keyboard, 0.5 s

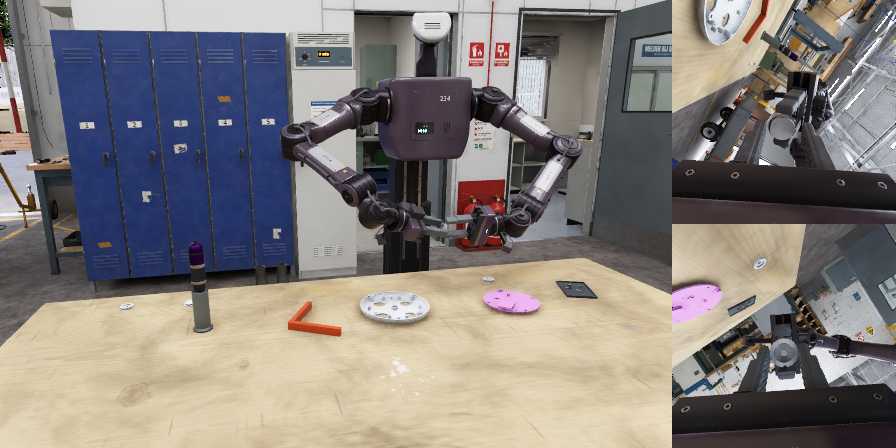R 284 323 1249, 91 27 32, -17 -47 86, 33. L 308 324 1254, -98 0 -19, 9 -88 -46, 41. Base. Camera 1273, 0 24 97, 100 2 0

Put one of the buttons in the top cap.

R> a19 r1 s10 k1 j2 x4 L> d23 f1 w5 i1 l2 x1
